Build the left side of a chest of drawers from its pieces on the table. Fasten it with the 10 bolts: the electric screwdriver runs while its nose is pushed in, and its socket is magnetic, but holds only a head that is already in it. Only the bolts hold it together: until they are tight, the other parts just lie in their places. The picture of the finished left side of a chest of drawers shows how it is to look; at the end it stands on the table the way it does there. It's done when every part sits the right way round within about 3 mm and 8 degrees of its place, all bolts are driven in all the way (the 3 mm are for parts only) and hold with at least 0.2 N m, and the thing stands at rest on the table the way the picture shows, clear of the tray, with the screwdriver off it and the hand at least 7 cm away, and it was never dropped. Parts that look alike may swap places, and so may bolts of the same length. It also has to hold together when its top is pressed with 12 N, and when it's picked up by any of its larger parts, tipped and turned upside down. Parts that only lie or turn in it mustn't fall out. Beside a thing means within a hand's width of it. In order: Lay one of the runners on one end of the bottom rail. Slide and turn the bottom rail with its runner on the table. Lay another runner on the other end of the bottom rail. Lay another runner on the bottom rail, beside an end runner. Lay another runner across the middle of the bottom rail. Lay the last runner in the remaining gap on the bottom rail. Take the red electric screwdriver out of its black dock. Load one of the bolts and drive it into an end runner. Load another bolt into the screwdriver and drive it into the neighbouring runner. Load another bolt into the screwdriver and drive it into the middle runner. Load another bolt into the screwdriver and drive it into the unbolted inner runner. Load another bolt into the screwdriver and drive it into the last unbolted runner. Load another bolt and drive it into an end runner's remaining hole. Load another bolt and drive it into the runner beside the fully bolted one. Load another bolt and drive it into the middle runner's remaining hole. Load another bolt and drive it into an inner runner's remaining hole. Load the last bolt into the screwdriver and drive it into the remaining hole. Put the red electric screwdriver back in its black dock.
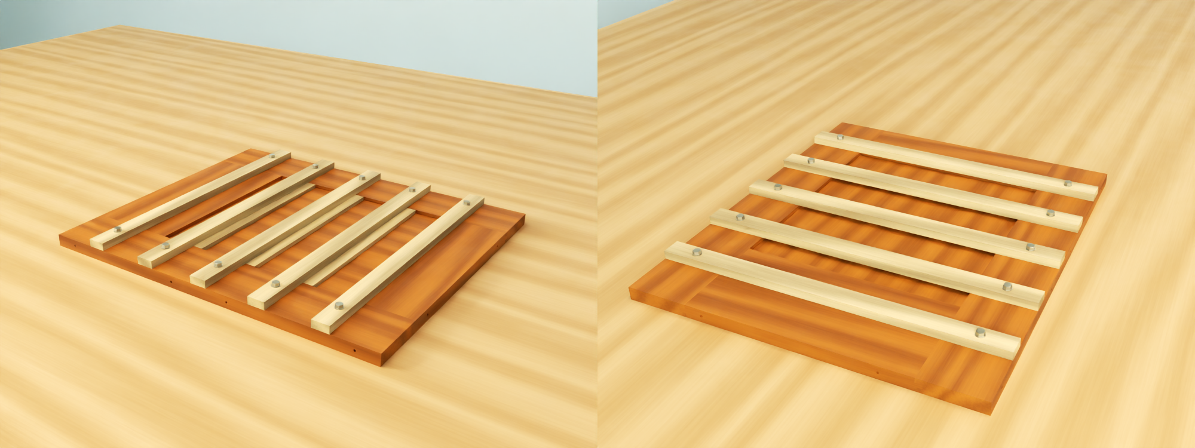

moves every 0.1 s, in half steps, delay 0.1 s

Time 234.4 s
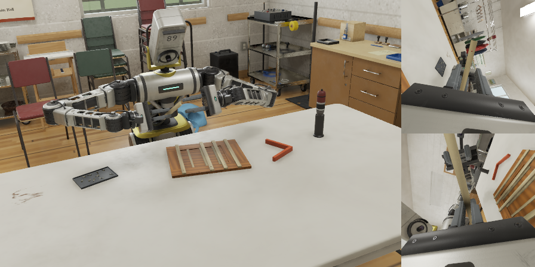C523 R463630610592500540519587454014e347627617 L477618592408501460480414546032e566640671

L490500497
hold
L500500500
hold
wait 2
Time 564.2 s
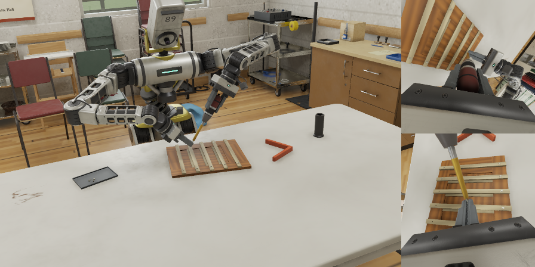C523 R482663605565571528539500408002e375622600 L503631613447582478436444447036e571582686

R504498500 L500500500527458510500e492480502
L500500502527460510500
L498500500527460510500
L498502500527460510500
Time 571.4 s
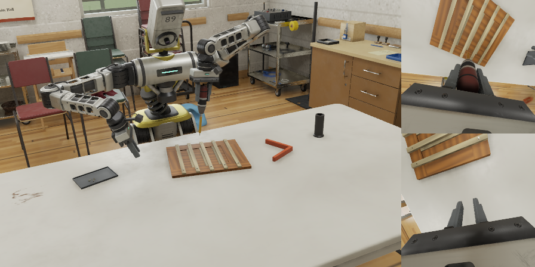C523 R425664586531594513511510401024e347609617 L493629635493600497405492471036e555562678

R394510466496516526500 L485532523505530486500
R394510466494518526500 L495540510504516494500
R394510466494518526500 L498536506
R396512466491518525500 L498522502
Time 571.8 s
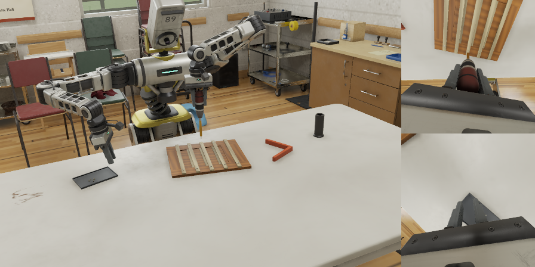C523 R399667577511599505494506400024e341608624 L491637639500600500401500486036e552563673

R400516468491516525500 L500508500
R418524475493512520500 Le494494502
R455534485497506510500 L500498500
R484532495498502504500
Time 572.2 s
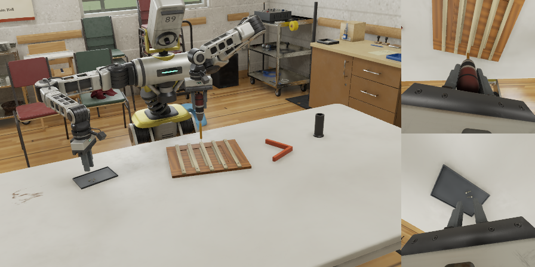C523 R384673573500600500486501401024e339608628 L491638639500600500401500486036e552562673

R498518498
hold
hold
hold
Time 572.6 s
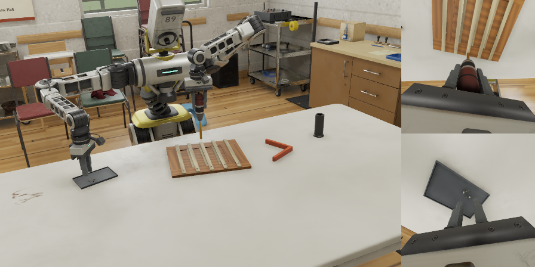C523 R384674573500600500486500401024e339608628 L491638639500600500401500486036e552562673

hold
hold
hold
hold
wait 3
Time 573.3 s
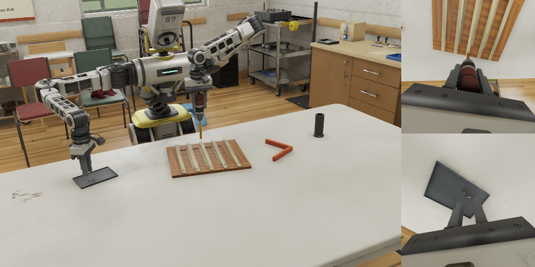C523 R384674573500600500486500401024e339608628 L491638639500600500401500486036e552562673

hold
hold
hold
hold
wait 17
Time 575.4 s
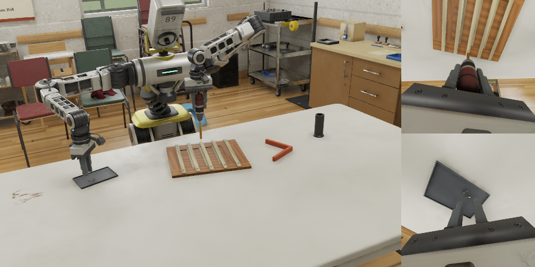C523 R384674573500600500486500401024e339608628 L491638639500600500401500486036e552562673

hold
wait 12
R500506500 L502500498
R500516500 L502504496
R500524500 L504506494500500498500
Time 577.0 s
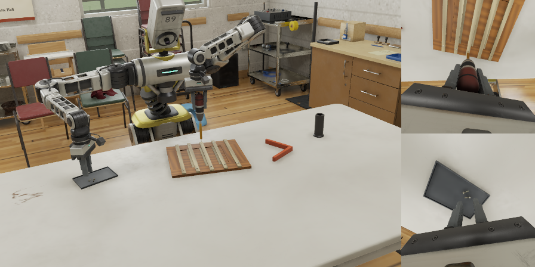C523 R384676573500600500486500401024e339608627 L492639638500600500401500486036e552563672

R500524500 L502506496
R500520500 L502502498
R500514500 L500502500
R500510500
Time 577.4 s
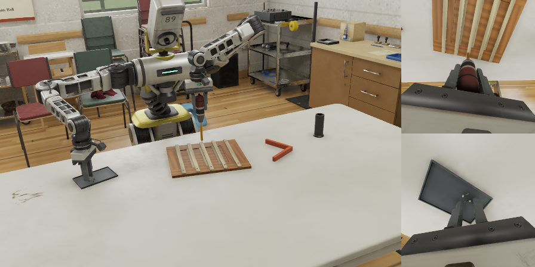C523 R384680573500600500486500401024e340609627 L492640638501600500401500486036e552563672

R500508500 L500502500
R500508500
R500508500 L500500500
R500506502 L498500500
